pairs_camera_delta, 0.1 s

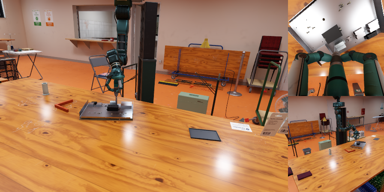R -181 -26 1171, -7 94 33, -53 -31 79, 24, tips 0 -20 136, 19 11 135, -17 10 135. Base. Camera 494, 5 -94 -34

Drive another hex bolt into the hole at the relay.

position x=+0 y=+1 z=+1 rotation rx=+0.2 ry=+0.1 rz=+0.0 grip=-15 thumb thumb_x=+0 thumb_y=+15 thumb_z=-10 index index_x=-15 index_y=-17 index_z=-15 middle middle_x=+11 middle_y=-16 middle_z=-11 | base forward=+0 left=+0 turn_left=+0.0
